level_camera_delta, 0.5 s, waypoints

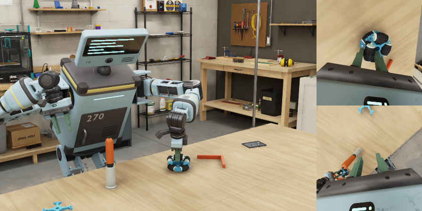R -386 435 1500, 22 97 -4, -97 22 11, 39. L 84 627 1702, 4 94 34, 12 -34 93, 32. Base. Camera 707, 0 22 98, 100 1 0

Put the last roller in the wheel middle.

R500500500500500500500 L500503500500500500468
